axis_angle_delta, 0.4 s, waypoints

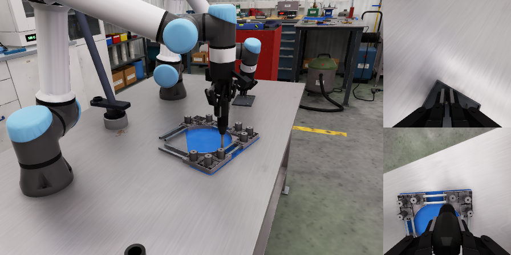R 521 -100 947, -1 2 -100, -34 -94 -1, 34. L 429 515 791, -21 32 -92, 83 56 1, 7. Camera 791 -895 1283, -39 81 -43, 91 41 -4

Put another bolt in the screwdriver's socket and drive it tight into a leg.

right position: 0.0 -0.1 -0.3; rotation: -0.98 -0.18 0.04 0.2; gripper: 2.5
left position: -0.1 0.0 -0.4; rotation: -0.66 -0.52 0.55 0.2; gripper: 0.0
